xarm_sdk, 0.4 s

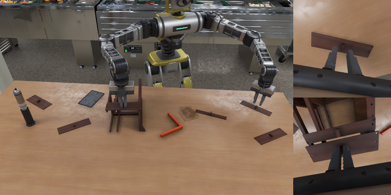R 495 -474 184, 0 0 -100, 30 95 0, 7. L 568 287 45, 0 0 -100, -87 -49 0, 24. Base. Camera 1353 -636 888, -75 24 -61, 32 95 -1
right.set_servo_cartesian([494.7, -474.3, 183.8, -180.0, 0.2, 162.4])
right.set_gripper_position(51)
left.set_servo_cartesian([568.4, 286.6, 45.2, -179.9, 0.2, -61.0])
left.set_gripper_position(183)
base.move(0.0, 0.0, 0.0)

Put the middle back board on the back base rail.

right.set_servo_cartesian([494.7, -474.3, 184.1, -180.0, 0.2, 162.4])
right.set_gripper_position(0)
left.set_servo_cartesian([568.4, 286.7, 38.9, -180.0, 0.2, -60.9])
